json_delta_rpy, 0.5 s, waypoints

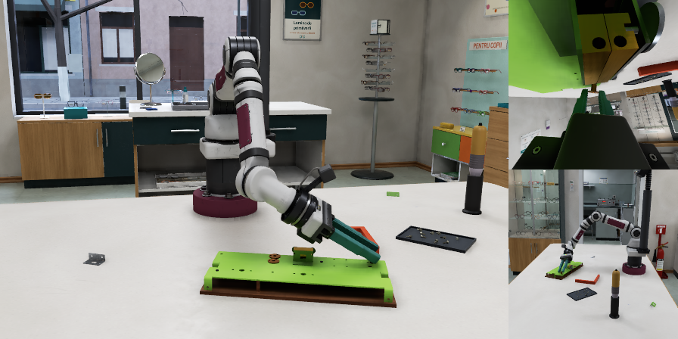R 502 177 52, 16 84 -52, -92 32 23, 20. Camera 1318 -231 385, -95 22 -20, 23 97 1

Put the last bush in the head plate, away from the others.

{"arm": {"position": {"x": -3.6, "y": 1.7, "z": -2.0}, "rotation": {"roll": -4.4, "pitch": -10.4, "yaw": 0.6}, "grip": 0.01}}
